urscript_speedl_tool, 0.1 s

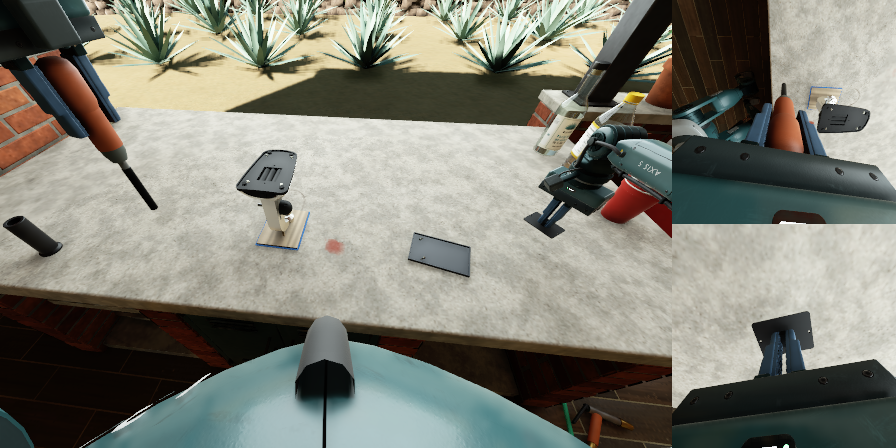R 522 452 436, 0 100 0, -47 0 88, 7. L -301 139 307, 0 100 0, 32 0 95, 34. Base. Camera 535, 0 73 68, 100 0 0

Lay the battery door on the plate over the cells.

speedl(in_tool([0.000, 0.000, 0.000, 0.00, 0.00, 0.00]), a=5) # right
rq_move(255) # right
speedl(in_tool([0.000, 0.000, 0.000, 0.00, 0.00, 0.00]), a=5) # left
rq_move(255) # left
set_base([0.011, 0.058, 0.00])
